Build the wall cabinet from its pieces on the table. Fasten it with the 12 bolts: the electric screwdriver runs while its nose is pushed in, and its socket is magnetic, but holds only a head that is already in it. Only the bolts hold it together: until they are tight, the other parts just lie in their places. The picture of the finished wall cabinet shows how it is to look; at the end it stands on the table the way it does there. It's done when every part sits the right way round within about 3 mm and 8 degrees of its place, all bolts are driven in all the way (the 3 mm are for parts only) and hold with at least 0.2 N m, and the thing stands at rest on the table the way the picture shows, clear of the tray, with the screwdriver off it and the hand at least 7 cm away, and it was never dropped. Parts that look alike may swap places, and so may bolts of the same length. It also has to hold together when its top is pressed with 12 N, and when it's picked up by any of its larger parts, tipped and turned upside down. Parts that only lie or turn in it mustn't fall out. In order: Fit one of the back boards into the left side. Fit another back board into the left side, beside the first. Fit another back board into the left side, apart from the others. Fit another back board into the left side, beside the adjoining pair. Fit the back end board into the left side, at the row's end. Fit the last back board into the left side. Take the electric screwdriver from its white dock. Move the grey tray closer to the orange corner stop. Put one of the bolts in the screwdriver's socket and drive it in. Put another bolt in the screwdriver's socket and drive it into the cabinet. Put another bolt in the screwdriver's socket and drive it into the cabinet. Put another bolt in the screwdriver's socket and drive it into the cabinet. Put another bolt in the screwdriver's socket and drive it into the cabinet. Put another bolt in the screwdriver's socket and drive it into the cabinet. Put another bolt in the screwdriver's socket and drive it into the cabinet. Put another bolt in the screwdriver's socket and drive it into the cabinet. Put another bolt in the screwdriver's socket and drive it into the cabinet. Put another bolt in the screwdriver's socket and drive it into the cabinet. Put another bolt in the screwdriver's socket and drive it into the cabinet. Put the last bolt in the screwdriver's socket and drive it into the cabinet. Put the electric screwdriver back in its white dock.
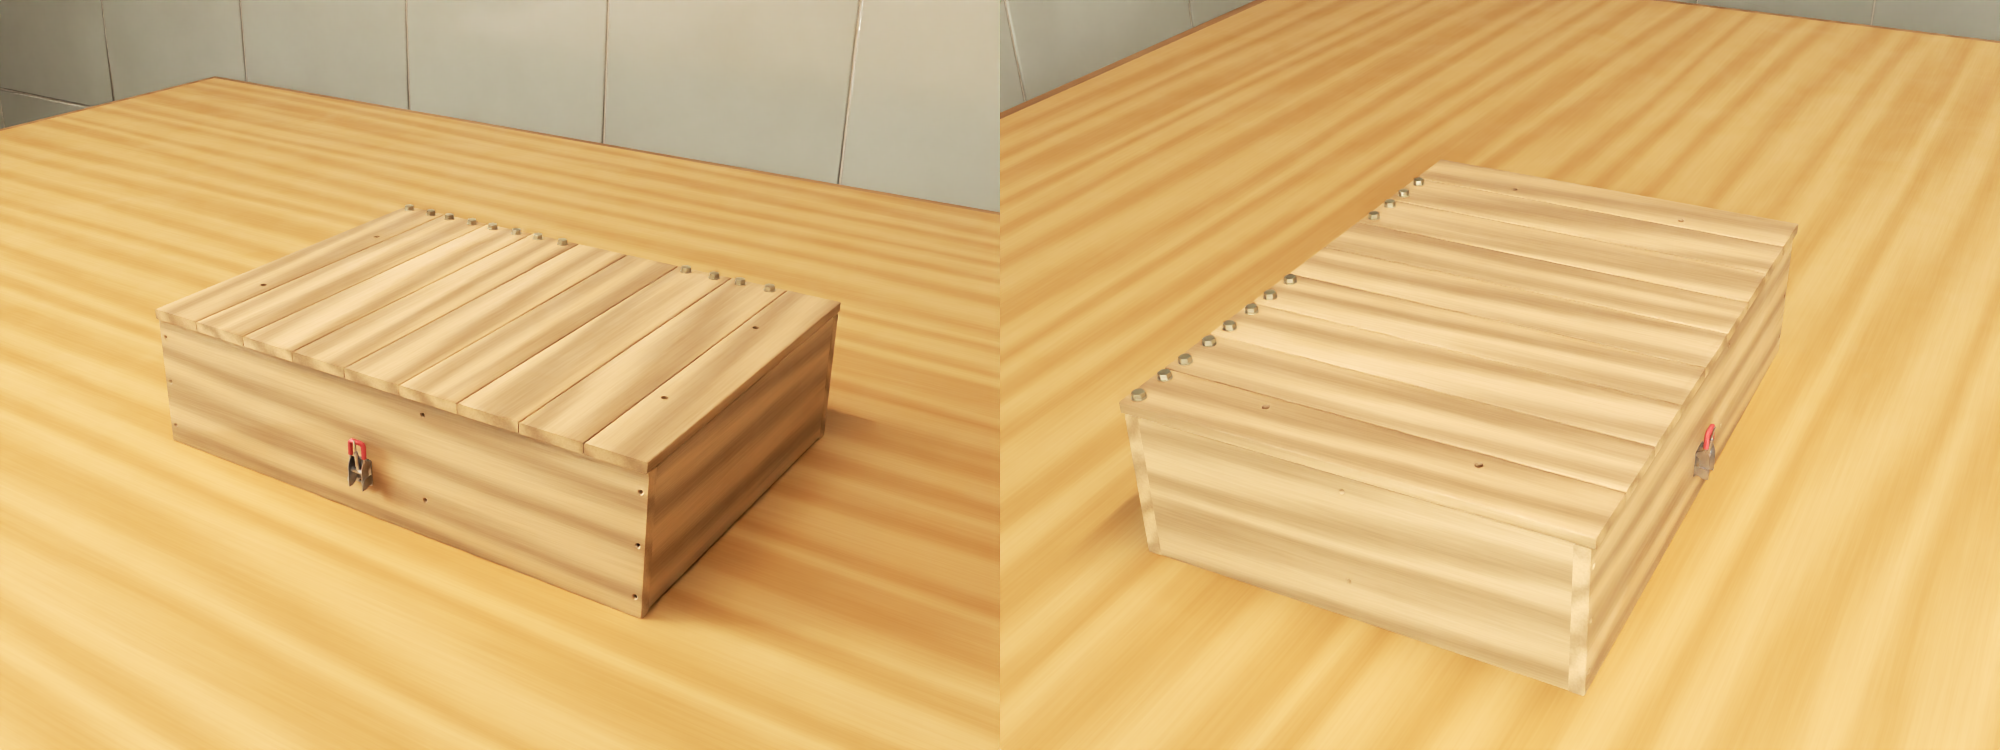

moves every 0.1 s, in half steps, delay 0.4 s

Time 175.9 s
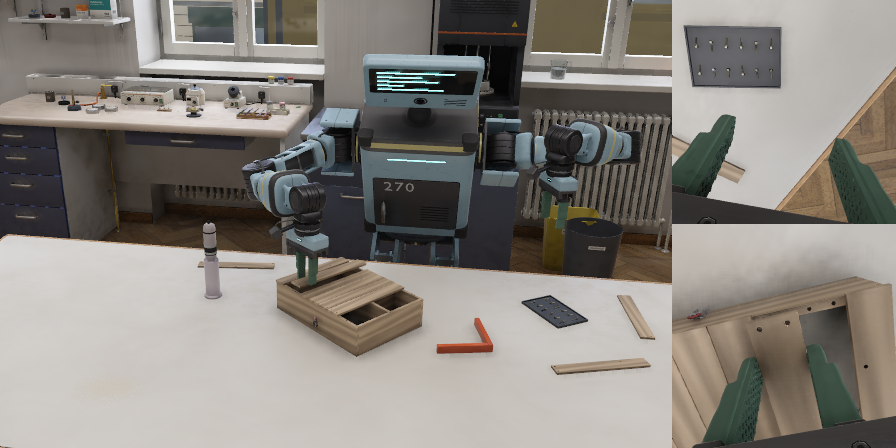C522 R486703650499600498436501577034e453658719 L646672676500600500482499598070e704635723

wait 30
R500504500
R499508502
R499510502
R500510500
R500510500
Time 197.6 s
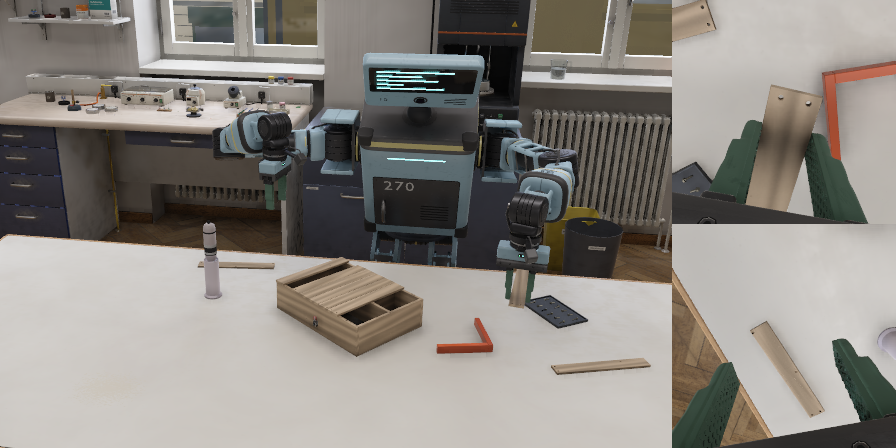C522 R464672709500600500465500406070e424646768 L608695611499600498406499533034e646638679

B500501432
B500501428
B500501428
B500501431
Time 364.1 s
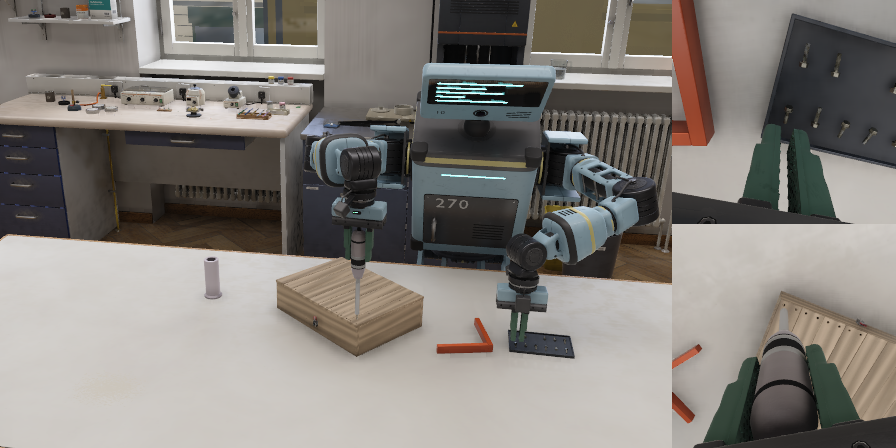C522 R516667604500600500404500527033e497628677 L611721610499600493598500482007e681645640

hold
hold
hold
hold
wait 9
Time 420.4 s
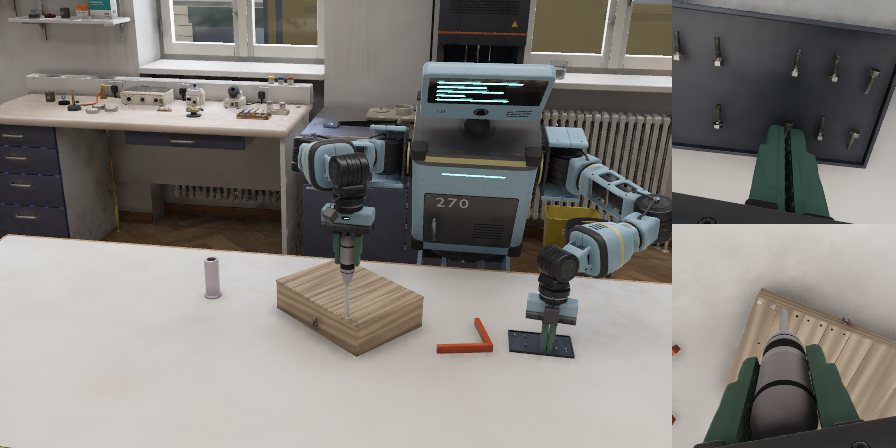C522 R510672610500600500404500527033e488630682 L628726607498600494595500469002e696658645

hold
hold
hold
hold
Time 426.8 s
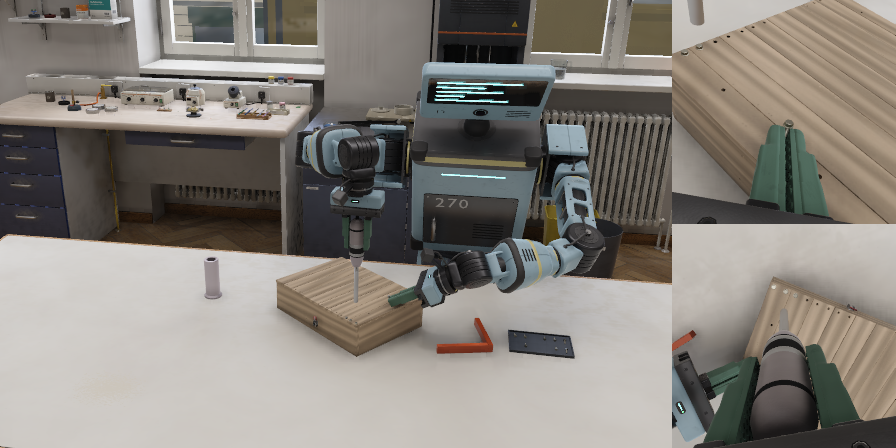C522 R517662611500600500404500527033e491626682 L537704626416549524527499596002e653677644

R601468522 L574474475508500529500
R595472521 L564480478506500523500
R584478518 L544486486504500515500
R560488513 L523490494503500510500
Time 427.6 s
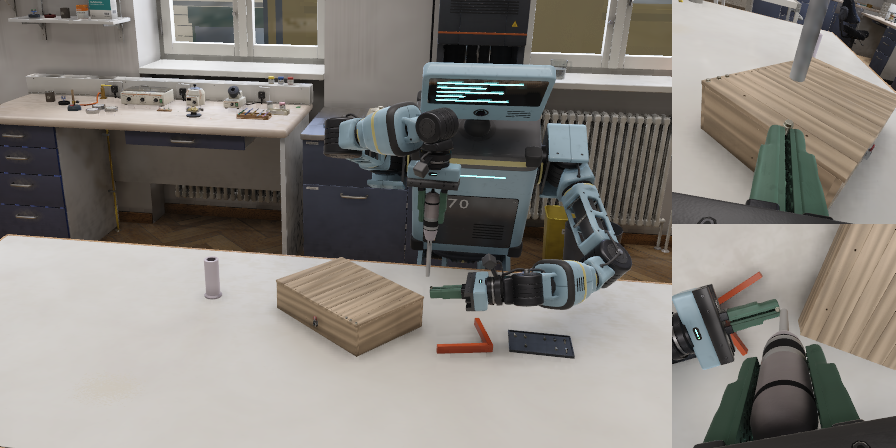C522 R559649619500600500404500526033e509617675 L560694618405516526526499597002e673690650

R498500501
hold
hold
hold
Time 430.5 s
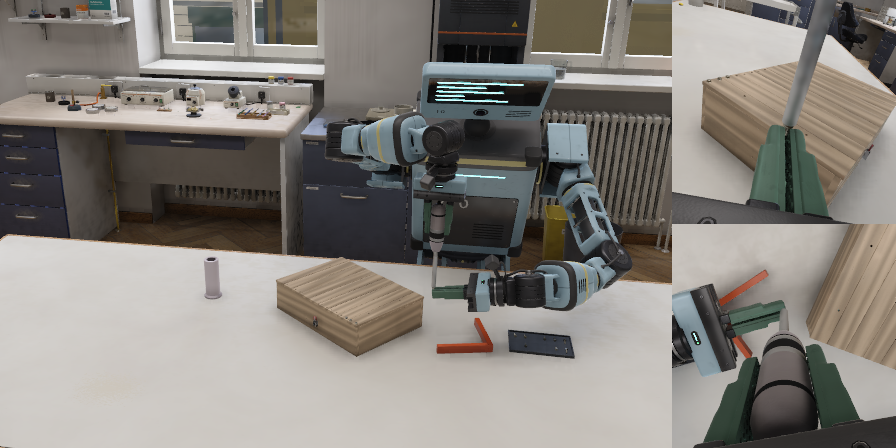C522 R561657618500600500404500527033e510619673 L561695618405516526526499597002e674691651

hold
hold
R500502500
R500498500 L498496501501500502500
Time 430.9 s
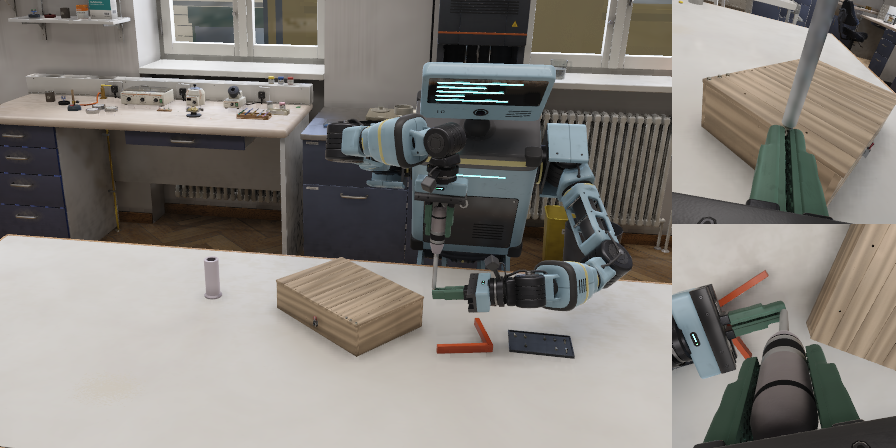C522 R561658618499600500404499527033e510619673 L561695618405516526526499597002e674691651

hold
L500498500
hold
hold
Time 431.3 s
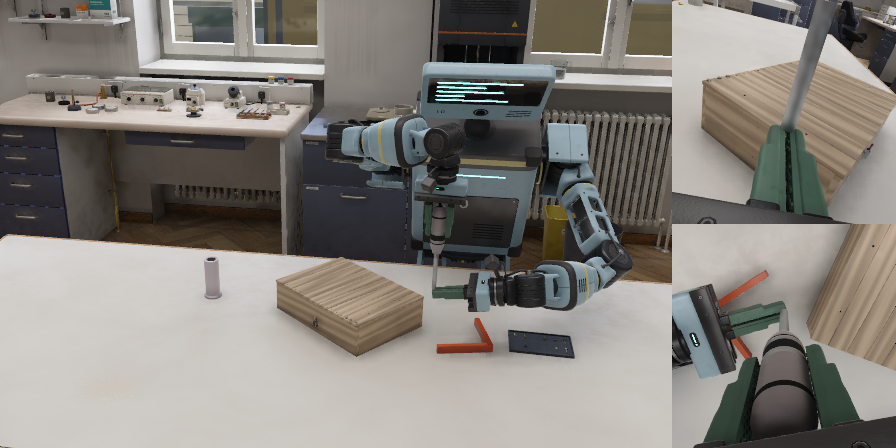C522 R561658618500600500404500527033e510619673 L561694618405516526526499596001e674691651

hold
hold
hold
hold
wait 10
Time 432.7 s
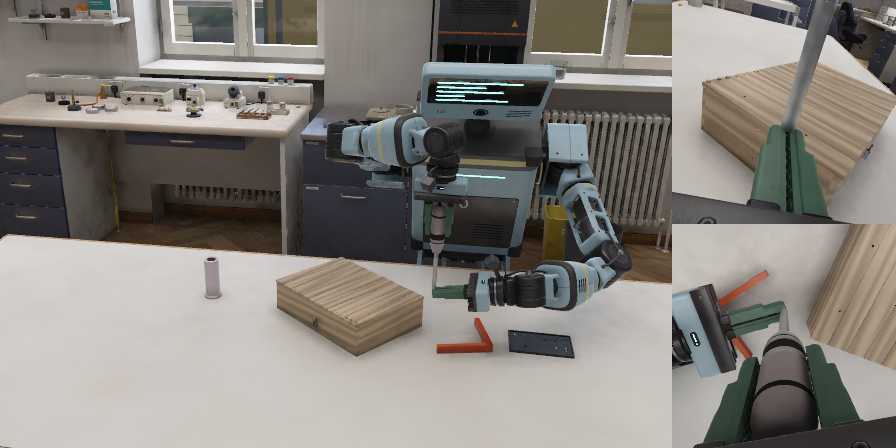C522 R561657618500600500404500527033e510619673 L561694618405516526526499596001e674691651

hold
hold
hold
hold
hold
L500498500500500500514
L500498500500500500512
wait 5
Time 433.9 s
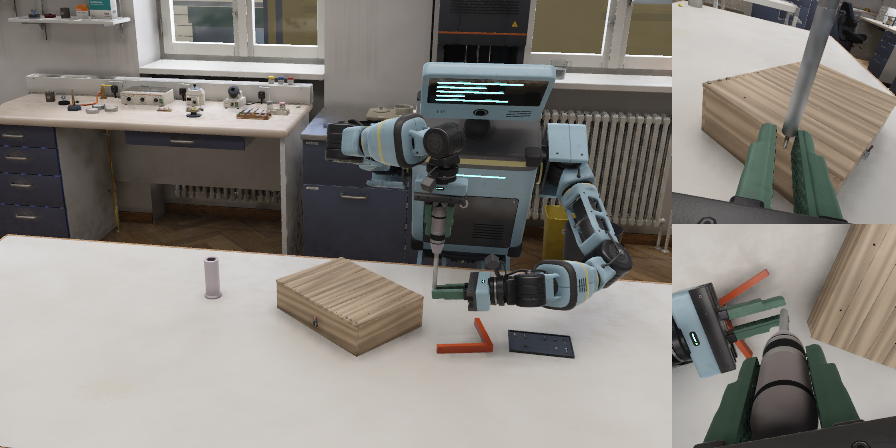C522 R561658618500600500404500527033e510619673 L561694618405515526526500596013e674691651

hold
R500494500 L502500499
R500488500 L510498497
R498480501 L520498497495500495500
R494472500 L536504494479502485500
R481472499 L554510491461506471495
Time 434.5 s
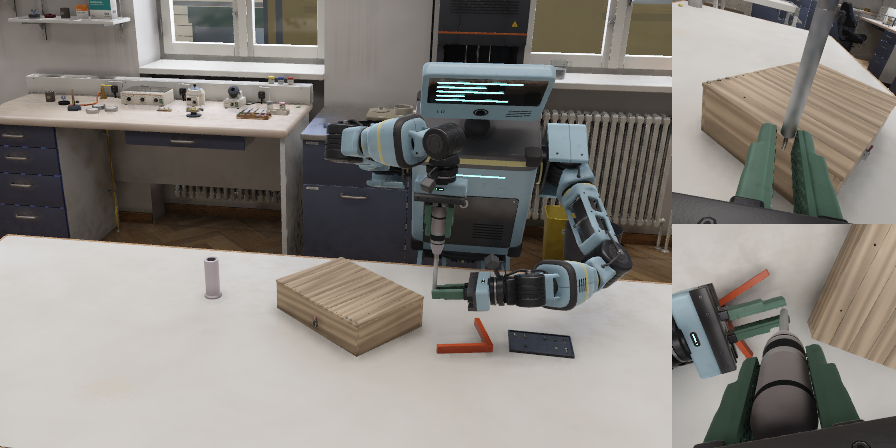C522 R561658618500600500404500527033e510619673 L561694618405516526526499596013e674691651

R454486498 L578520491442514456500
R426502496 L595532492431522446500
R405516495 L609538495430530443500
R395522494 L617540496434538443500e553428496
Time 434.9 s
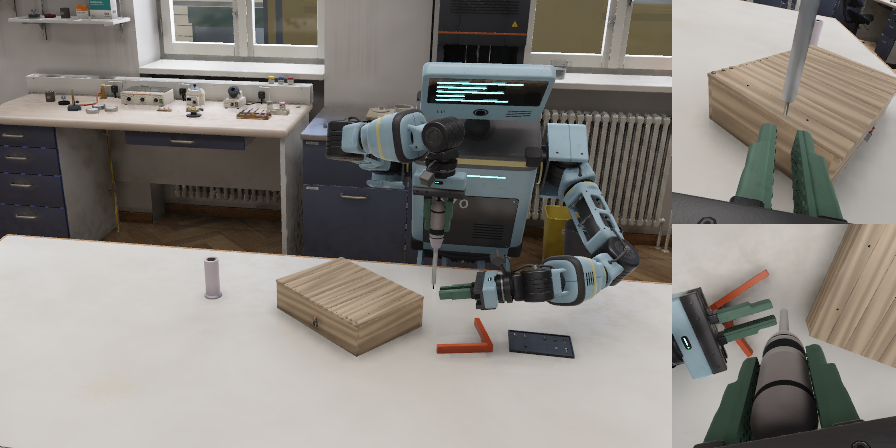C522 R560653618500600500404500527033e510618673 L566694617407525525528508596013e678688650

R392524491 L621538495439546446500
R392524491 L622536497446552449500
R392524491 L622532497455554450500
R396526493 L624528497462558452500
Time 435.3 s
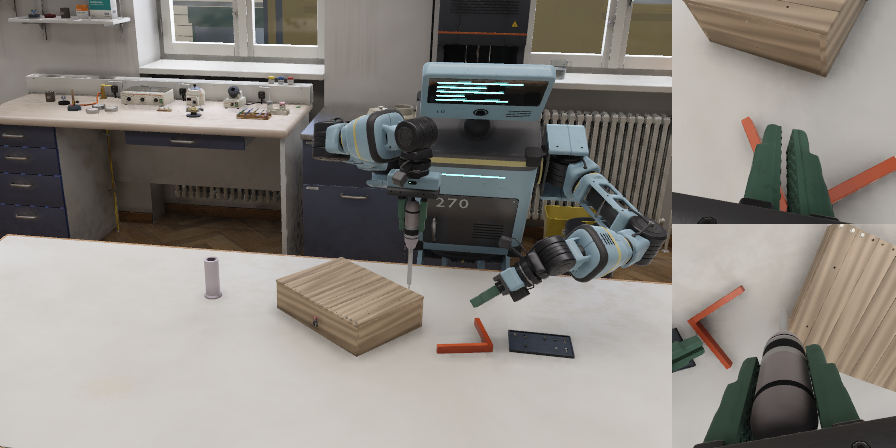C522 R543655617501600500404500527033e502619677 L588701616429569516553537577006e691673646

R412526496 L620528498467560457500e542470517
R432522496 L612530500475562461500
R464518498 L598528500480562464500
R485514498 L577530499485556469500
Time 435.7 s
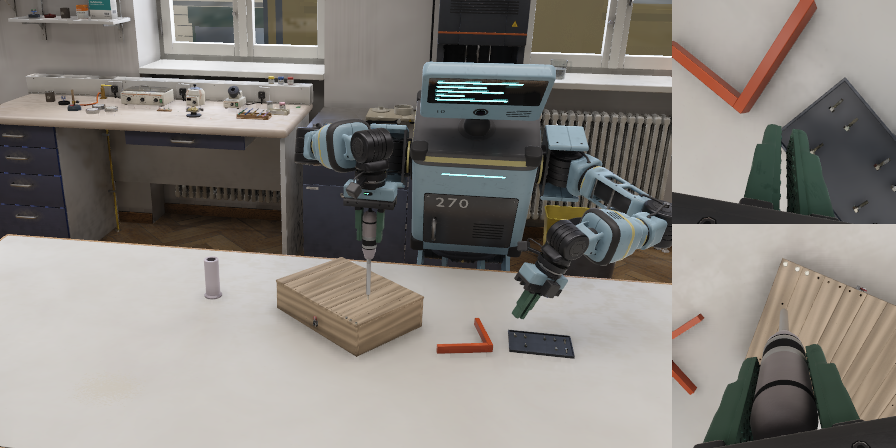C522 R520661615501600500404501527033e490624683 L614709615464593504588533534006e701662648

R496510499 L544534500492542479500
L521534500496528487500
R500502500 L506524500
L500514500
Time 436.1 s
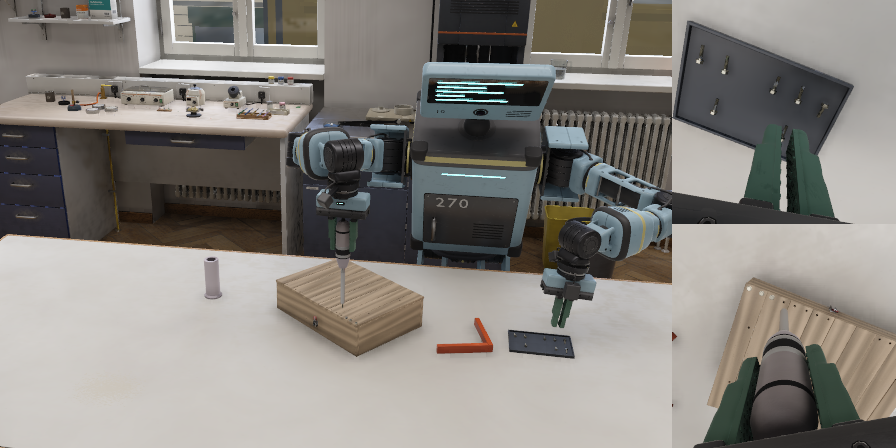C522 R507666615501600500404501527033e485628686 L637715614490599495599509486006e710657652

L500506500500500500500
hold
hold
hold
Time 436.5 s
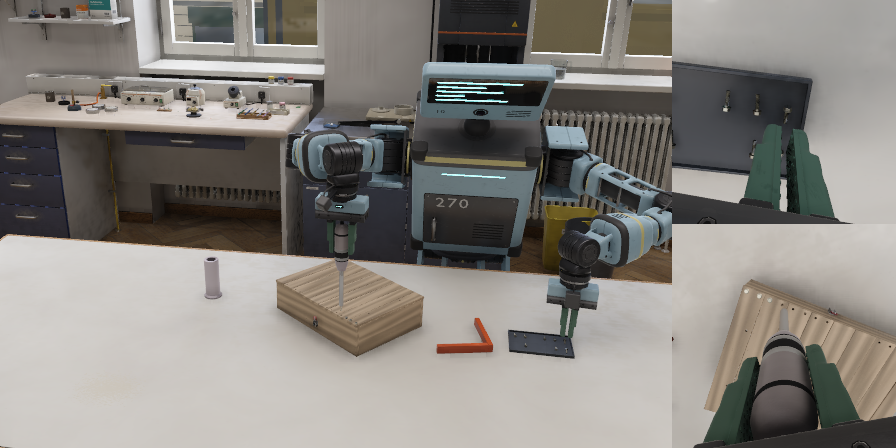C522 R507667615500600500404500527033e485629686 L641721614498600494595500469006e711659653

hold
hold
hold
hold
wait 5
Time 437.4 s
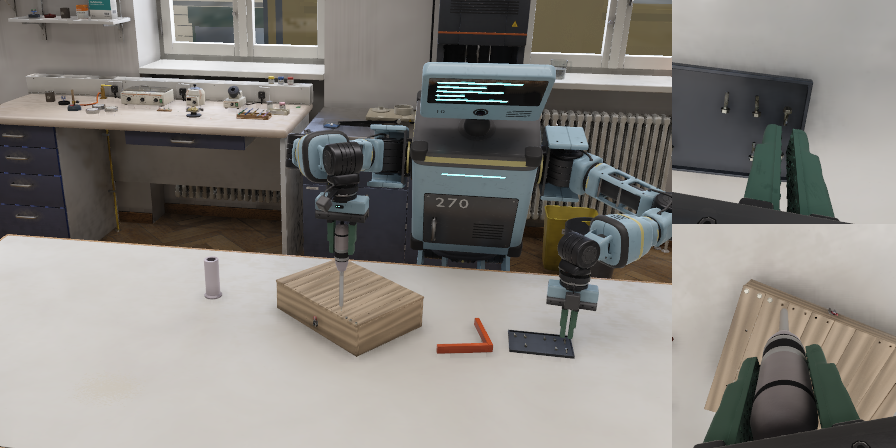C522 R507667615500600500404500527033e485629686 L641721614498600494595500469006e711659653

hold
hold
hold
hold
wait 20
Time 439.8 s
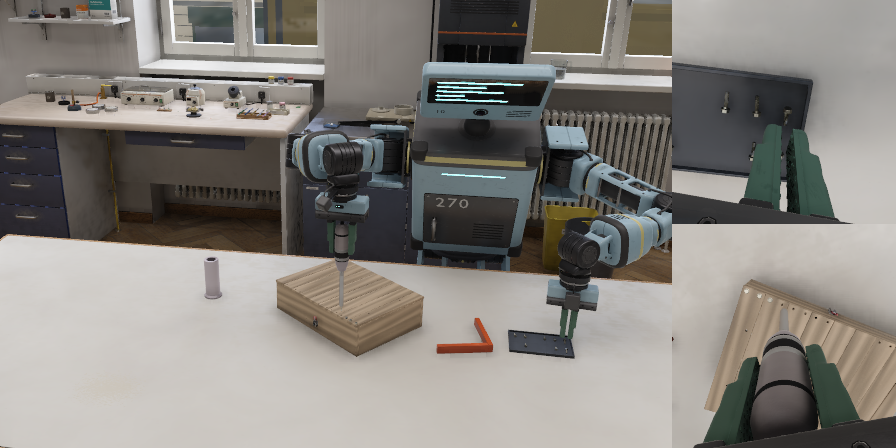C522 R507667615500600500404500527033e485629686 L641721614498600494595500469006e711659653

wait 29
R501502498 L498510501500496500500
R501510496 L499524502500492500500
R501516496 L499528502500492500500
R501514498 L501518502
R500512500 L500508500500498500500
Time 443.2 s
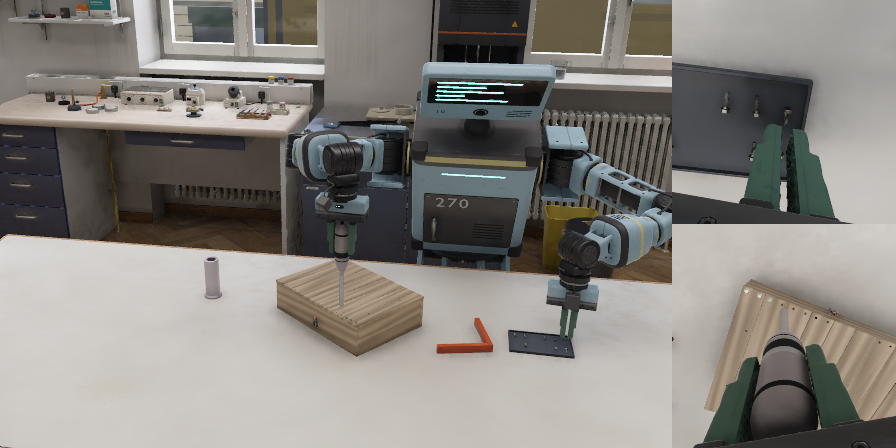C522 R507667615500600500404500527033e485629686 L641721614498600494595500470006e711659653

R500516500 L500506500
R498520499
R499522498e497504503
R499522498 L500502500500500500497
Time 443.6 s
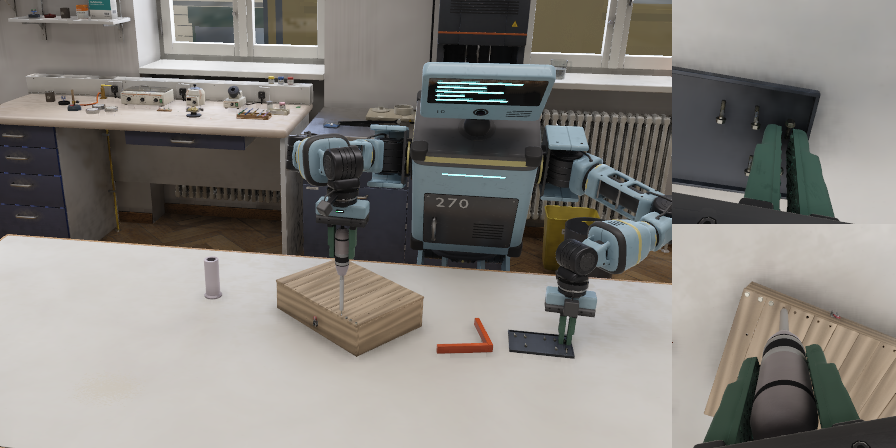C522 R507669614500600500404500527033e485630686 L641726614498600494597500474006e710661653

hold
hold
hold
L499502498500500500497
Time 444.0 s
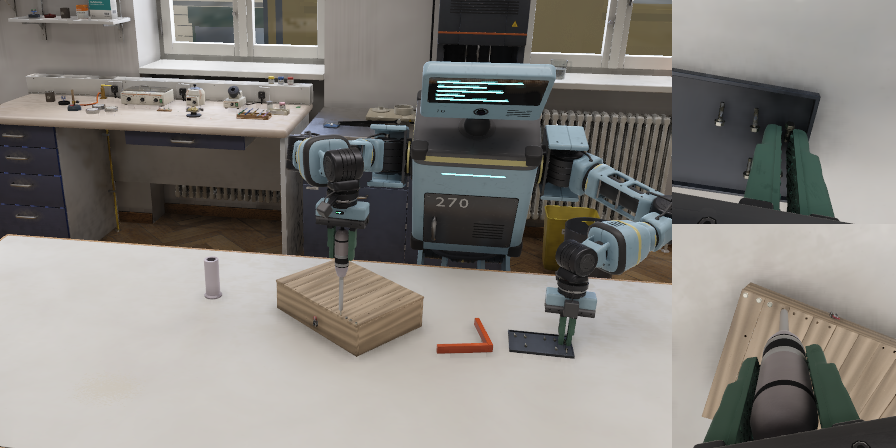C522 R507670614500600500404500527033e485630686 L641726615498600494597500474005e710661653

hold
R499522496
hold
hold
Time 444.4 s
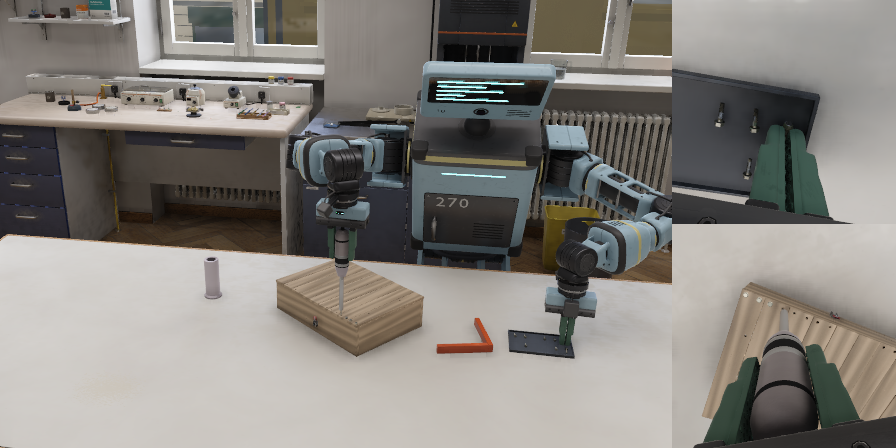C522 R507670614500600500404500527033e485630686 L641726615498600494597500474002e710661653

hold
hold
hold
hold
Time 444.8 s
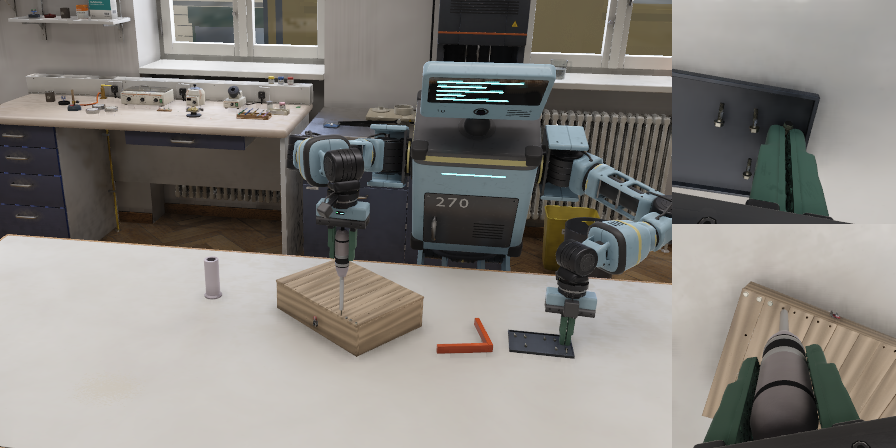C522 R507670614500600500404500527033e485630686 L641726615498600493597500474002e710661653

hold
R499520498
R499510496
R499496496
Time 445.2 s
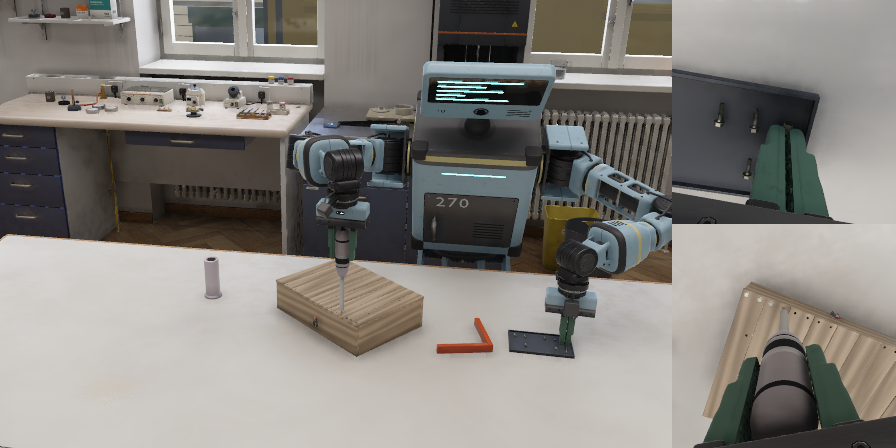C522 R507670614500600500404500527033e485630686 L641726615498600493597500474002e710661653

R499484498
R500478500
R501480504
R502490508
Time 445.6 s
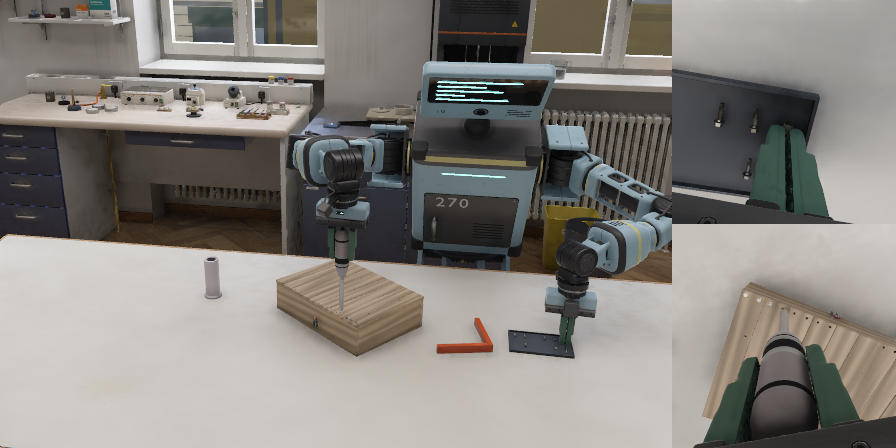C522 R507670614500600500404500527033e485630686 L641726615498600494597500474002e710661653

hold
hold
hold
hold
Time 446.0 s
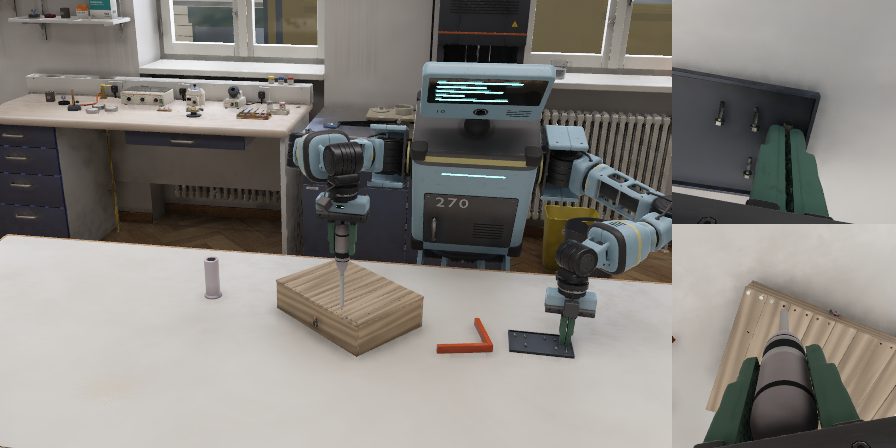C522 R507667614500600500404500527033e485628686 L641726614498600494597500474002e710661653

hold
hold
hold
hold
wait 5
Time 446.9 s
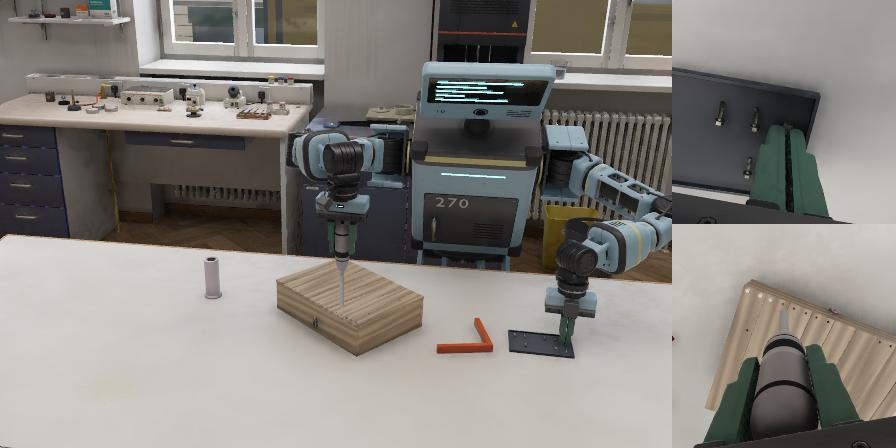C522 R507667615500600500404500527033e485628686 L641726614498600494597500474002e710661653

hold
hold
hold
hold
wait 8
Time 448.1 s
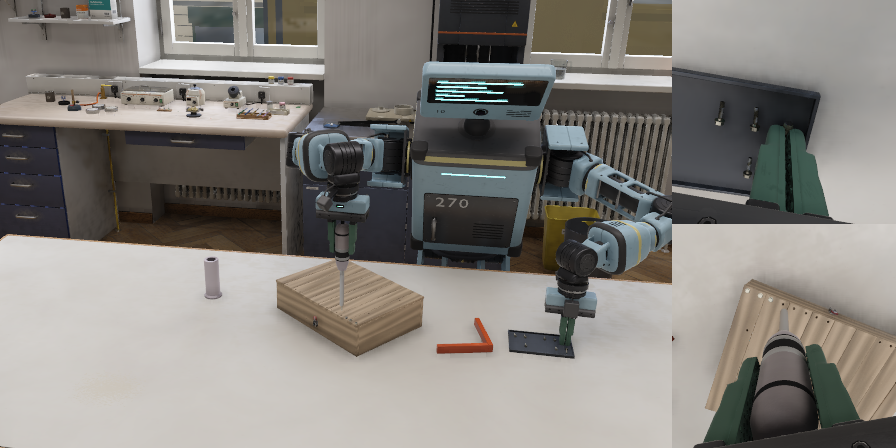C522 R507667615500600500404500527033e485628686 L641726614498600494597500474002e710661653

hold
hold
hold
hold
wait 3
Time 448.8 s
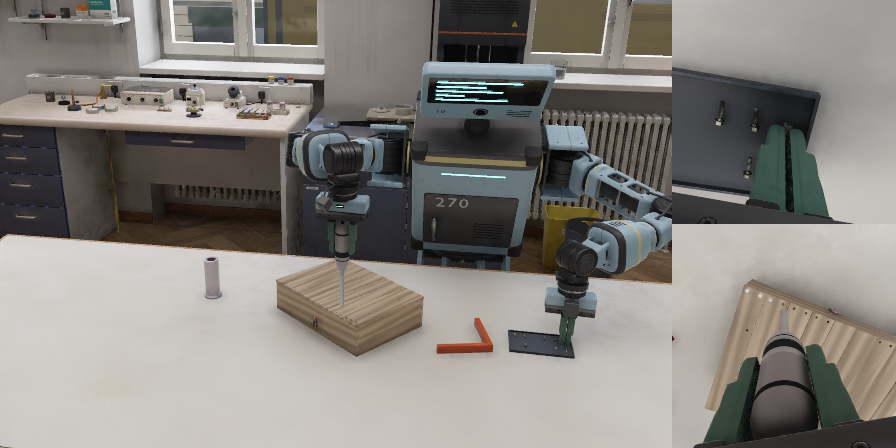C522 R507667615500600500404500527033e485628686 L641726614498600494597500474002e710661653

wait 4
R499504498
R498512494
R500516494
R501514496
R499512498
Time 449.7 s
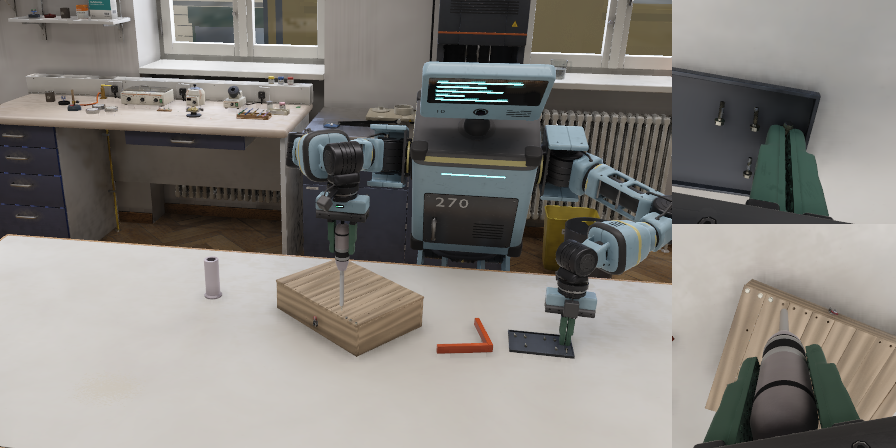C522 R507667615500600500404500527033e485628686 L641726614498600494597500474002e710661653

R500514500
R501512502
R501512502
R500514500
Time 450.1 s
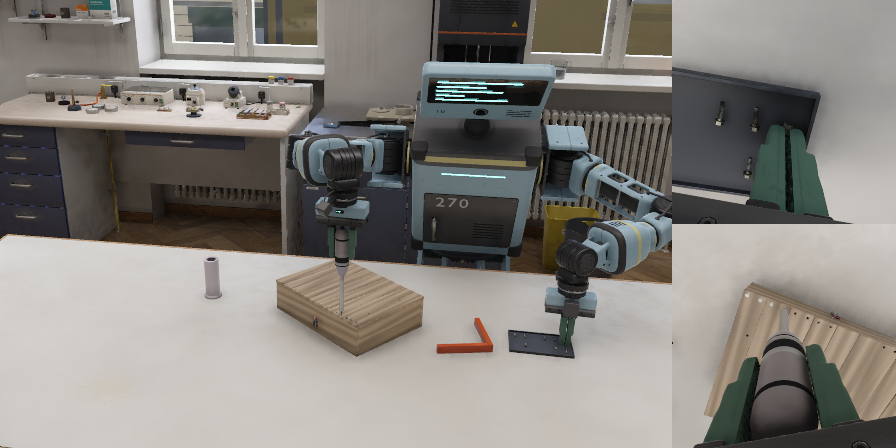C522 R507670613500600500404500527033e485629686 L641726614498600494597500474002e710661653

hold
hold
hold
hold
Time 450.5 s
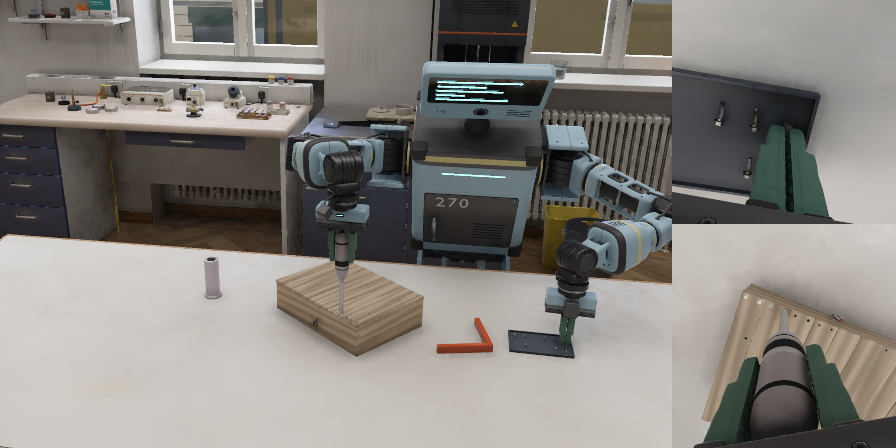C522 R507672614500600499404500527033e484631686 L641726615498600493597500474002e710661653

hold
hold
hold
hold
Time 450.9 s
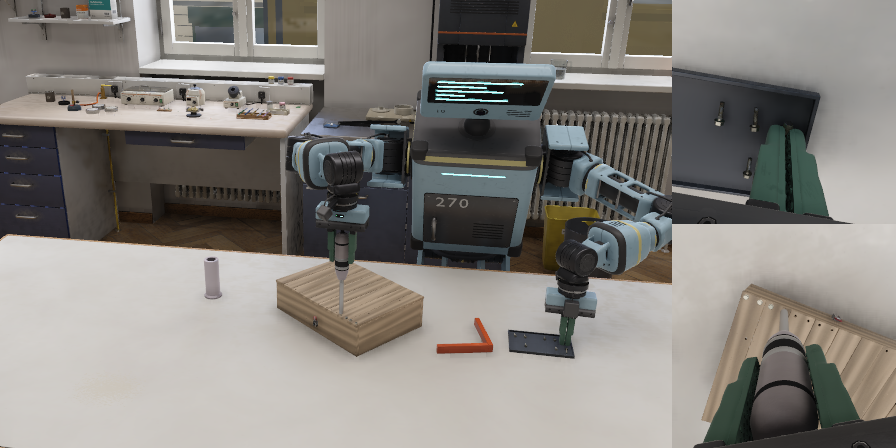C522 R507672614500600500404500527033e485631686 L641726615498600493597500474002e710661653

R500510500 L500498500
L498490501
R500510500 L494478500504496505500
L487466499506488513500
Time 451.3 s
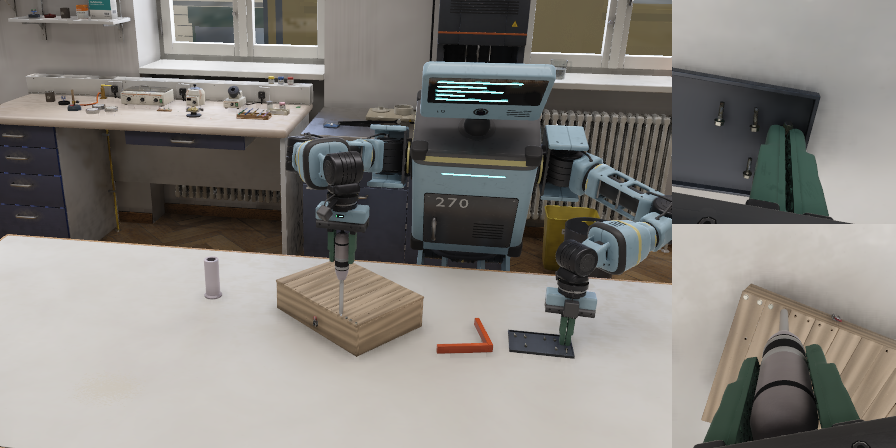C522 R507672614500600500404500527033e485631686 L641726615498600493597500474002e710661653

R500510500 L467464501508478523500
L440468506515468531500
R500512500 L411474510520462536500e480508489
L396476512523462537500
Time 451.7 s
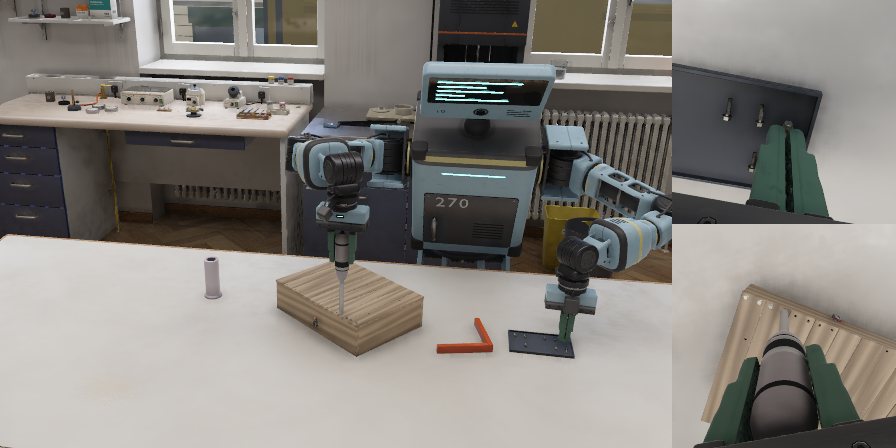C522 R507672614500600500404500527033e484631686 L640723615495600495597503477002e710661653

L387478511524462535500
L385478511526462532500
L385476513529462531500
R498512501 L387474513531464529500e449520481
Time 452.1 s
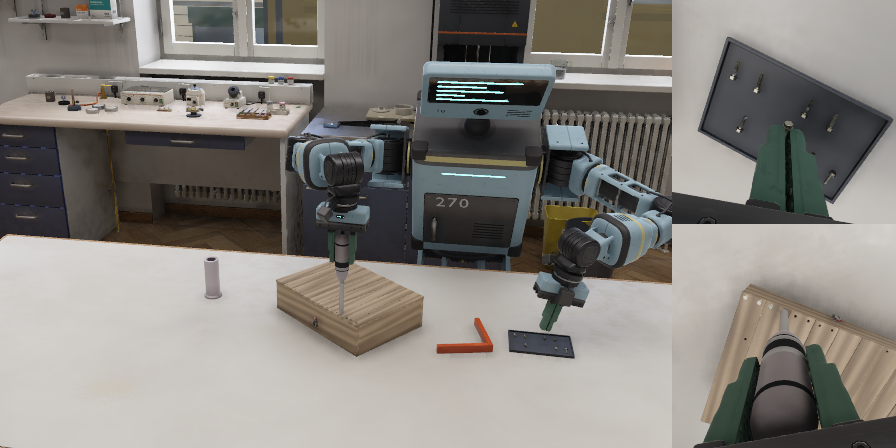C522 R507673614500600500404500527033e484631686 L625716617473596503596527503002e709661652

L387478513532466524500
L387478511533466522500
L389480510534468519500
R500510500 L391480510536470519500
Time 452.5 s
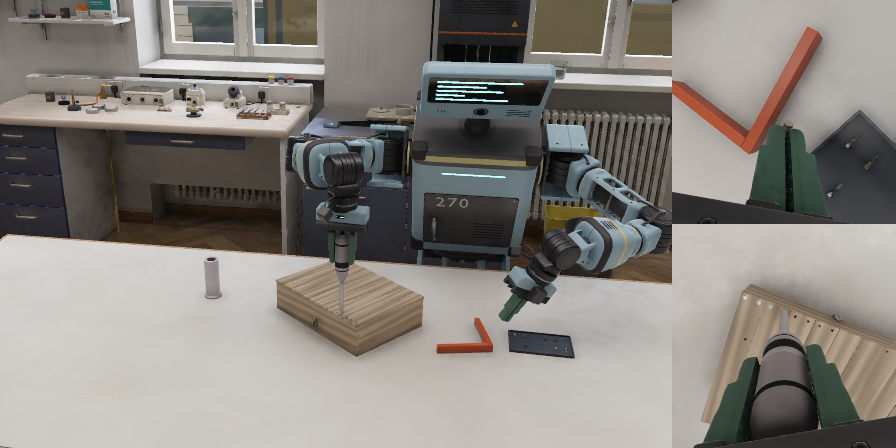C522 R507673614500600500404500527033e484631686 L601711620449586511582544536002e699666648

L391478510536470517500
L390476508537472515500
L390478508539472512500e417506494
L391482510538474508500
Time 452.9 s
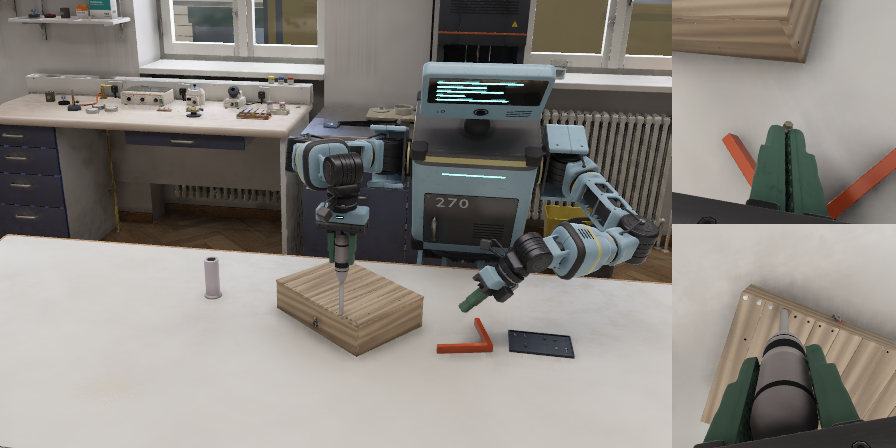C522 R507673614500600500404500527033e484631686 L577707622434573517563542566002e685671644

L401486511537476506500
L417492508535476507500
L447504504530480504500
L475518501521486502500
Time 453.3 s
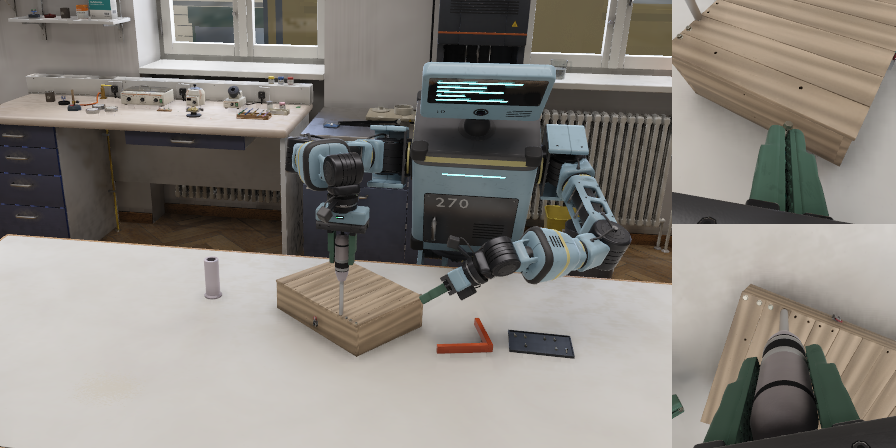C522 R507673614500600500404500527033e484631686 L553702624423560521543524587002e668674643

L493520498511492501500
L498518501
L498512501
L500512500
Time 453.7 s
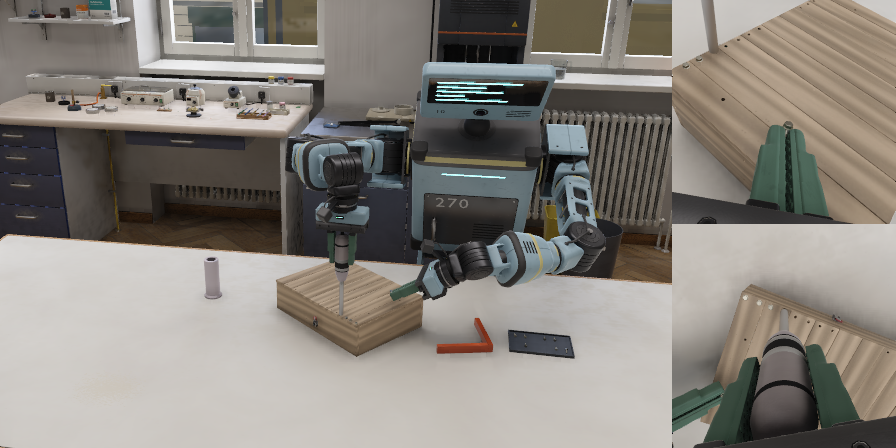C522 R507673614500600500404500527033e484631686 L537701626418552523528502596002e653676644

L500510500
L500512500
L500514500
hold
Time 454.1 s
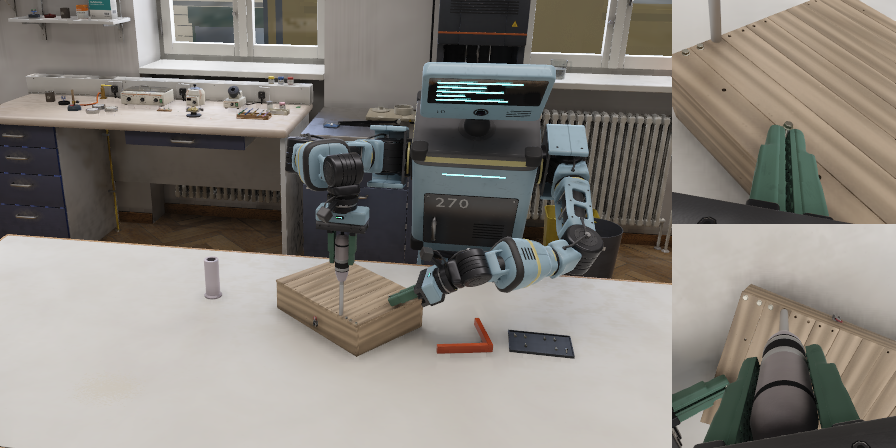C522 R507673614500600500404500527033e484631686 L537704626417551523526500597002e652678645

hold
hold
hold
hold
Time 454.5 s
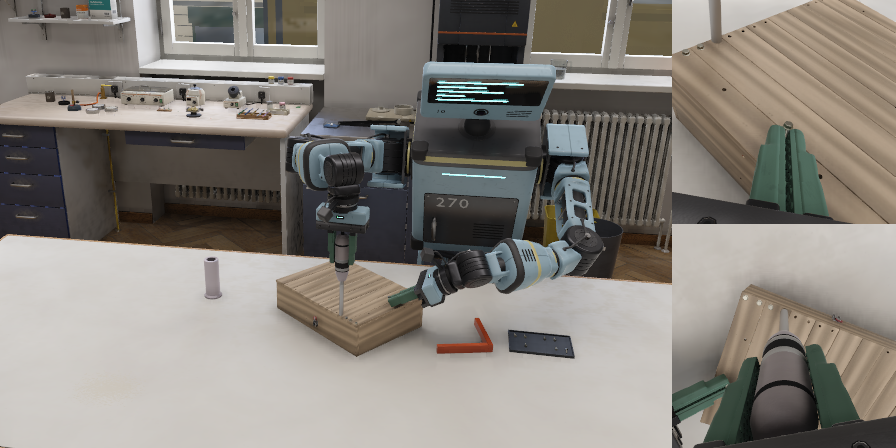C522 R507673614500600499404500527033e484631686 L537705626416550523526500597002e653679646

R500510500
R500512500
hold
hold
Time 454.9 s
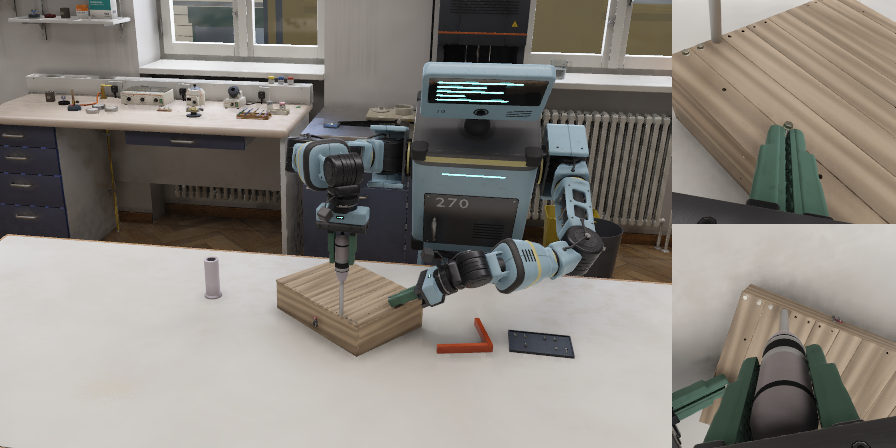C522 R507673614500600499403500526033e484631686 L537705626416550523526500597002e653679646

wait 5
R498508501
R498498499
R498486499
R498482499
R500476500
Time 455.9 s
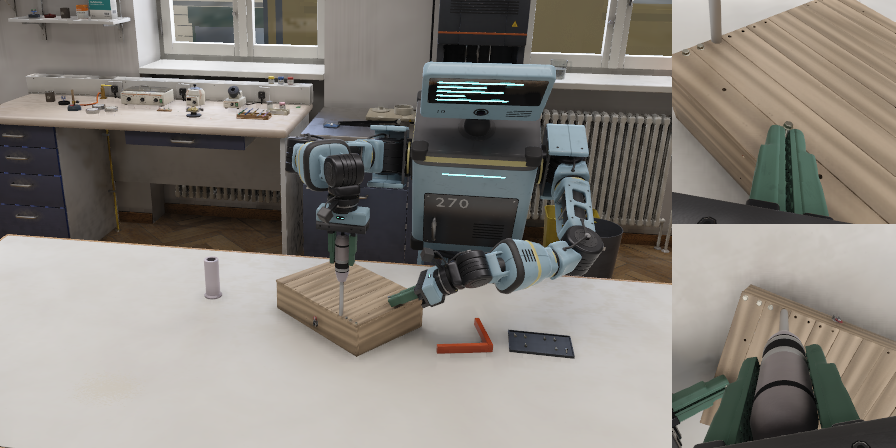C522 R507673614500600499404500527033e484631686 L537705626416550523526500597002e653679646

R506472500 L500512500
R513464501 L500508500
R534460503 L502502499502500499500
R560462508e521472492 L502494499501500504500
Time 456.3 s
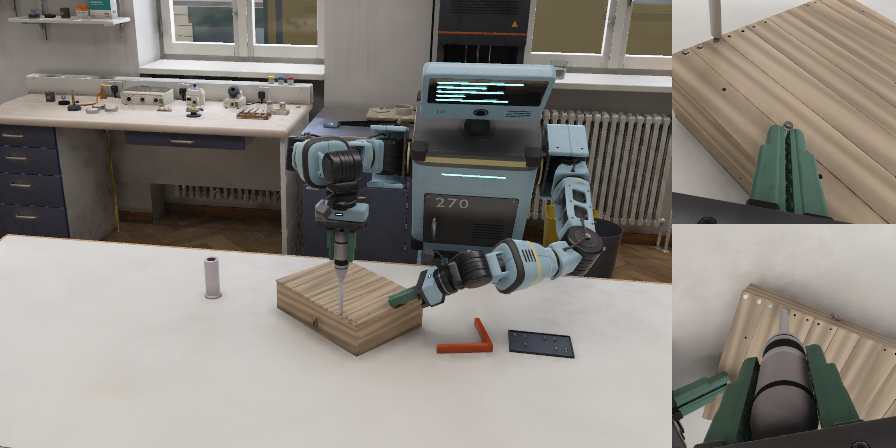C522 R507670614500600500404500527033e485631686 L537705626416550523526500597002e653679646

R584464510 L513486496504500513500
R601466511500498500500 L531476491506500521500
R609468511 L553474483507500527500
R609470511 L570472476506502529500
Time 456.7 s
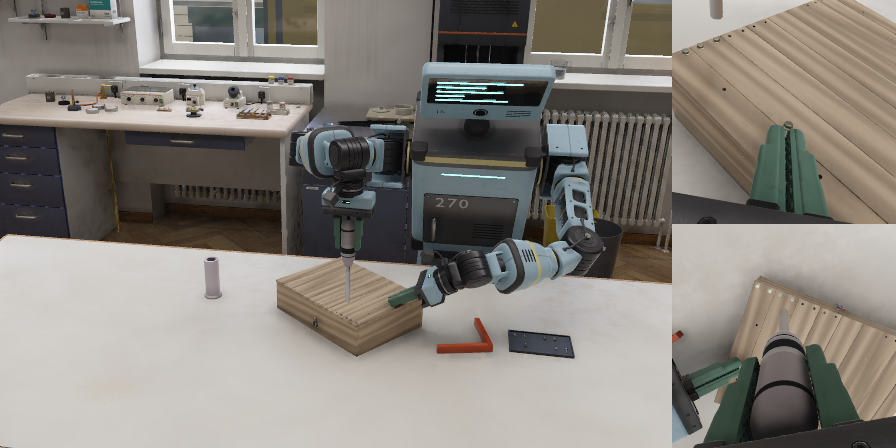C522 R512663614501600500404501527033e487627685 L537704626416550523526499597002e653679646

R608468509 L578474474507500527500
R607470510 L577474477507500527500
R596476511 L558480484506500521500
R582482510 L536488488504500513500
